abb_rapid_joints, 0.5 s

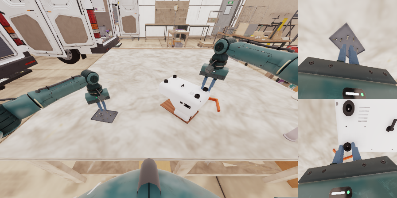R joints 101 41 -98 65 98 -93 -123, 575 -316 209, 0 0 -100, 55 83 0, 24. L joints 74 44 -76 80 78 -91 63, 535 276 86, 0 0 -100, -47 88 0, 10. Torso joints 337. Base. Head 0 40. Camera 114 0 514, 77 0 -64, 0 -100 0
T_ROB_R: MoveAbsJ [101.1,41.2,-97.6,65.0,97.7,-93.2,-123.0], vmax, fine, tool0;
T_ROB_R: g_MoveTo 24.1;
T_ROB_L: MoveAbsJ [74.0,44.1,-75.6,80.5,78.2,-91.2,62.7], vmax, fine, tool0;
T_ROB_L: g_MoveTo 9.8;
Set_torso [336.6];
Set_base [0.0,0.0,0.0];
Set_head [0.1,40.0];

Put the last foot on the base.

T_ROB_R: MoveAbsJ [101.0,41.3,-97.6,65.3,97.6,-93.0,-122.9], vmax, fine, tool0;
T_ROB_R: g_MoveTo 42.1;
T_ROB_L: g_MoveTo 9.9;
Set_base [0.0,-0.2,0.0];
